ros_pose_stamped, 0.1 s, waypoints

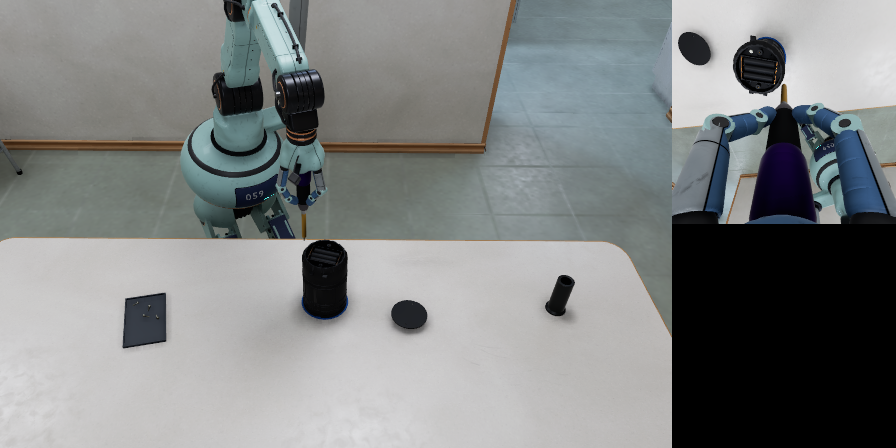R 479 -92 311, -1 0 -100, -94 -35 1, 21, tips 0 -17 146, 16 9 146, -17 11 146. Base. Camera 1341 -573 1109, -62 41 -66, 54 84 1
pose: {position: {x: 0.4792, y: -0.0917, z: 0.3108}, orientation: {x: 0.822, y: -0.570, z: -0.003, w: 0.002}}
gripper: {position: 0.0209}
thumb: {thumb_x: 0.0000, thumb_y: -0.0172, thumb_z: 0.1457}
index: {index_x: 0.0160, index_y: 0.0088, index_z: 0.1459}
middle: {middle_x: -0.0168, middle_y: 0.0108, middle_z: 0.1461}
base: {forward: 0.0000, left: 0.0000, turn_left: 0.000}

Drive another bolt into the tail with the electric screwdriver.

pose: {position: {x: 0.4871, y: -0.0587, z: 0.3067}, orientation: {x: 0.846, y: -0.533, z: -0.003, w: 0.002}}
gripper: {position: 0.0266}
thumb: {thumb_x: 0.0010, thumb_y: 0.0138, thumb_z: 0.1250}
index: {index_x: -0.0225, index_y: -0.0097, index_z: 0.1139}
middle: {middle_x: 0.0226, middle_y: -0.0123, middle_z: 0.1102}
base: {forward: 0.0000, left: 0.0001, turn_left: 0.000}
